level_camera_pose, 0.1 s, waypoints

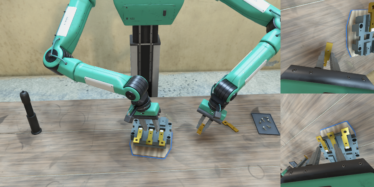R 43 723 744, 29 96 3, -90 26 35, 42. L 269 791 817, -33 95 -2, -85 -29 44, 17. Camera 864, 0 60 80, 100 0 0
R511681436529596503410526535042 L567698454467595498415471544017

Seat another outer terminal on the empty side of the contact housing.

R513676441558581505430546555042 L566688444440580496443461573000
